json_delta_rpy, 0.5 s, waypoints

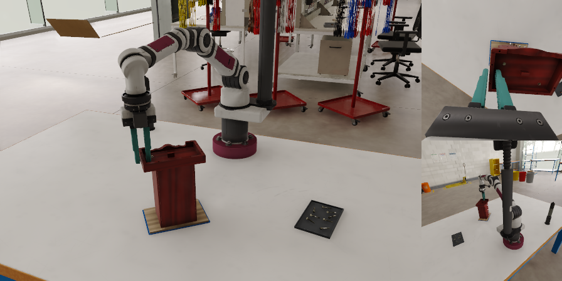R 529 -59 203, 0 0 -100, -64 76 0, 16. Camera 1274 463 649, -83 -37 -41, -40 92 -2

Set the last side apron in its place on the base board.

{"arm": {"position": {"x": 0.8, "y": -1.9, "z": 18.0}, "rotation": {"roll": 0.0, "pitch": -0.2, "yaw": 0.1}}}
